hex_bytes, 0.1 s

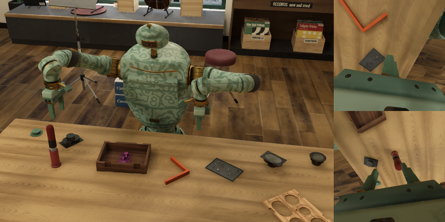R -470 811 1393, 0 100 0, -26 0 -97, 64. L 155 916 1438, 0 100 0, 13 0 99, 0. Base. Camera 1089, 0 50 87, 100 -1 0

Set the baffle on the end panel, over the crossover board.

8008008008008008006A1800800800800800800FB37CA90E7D0
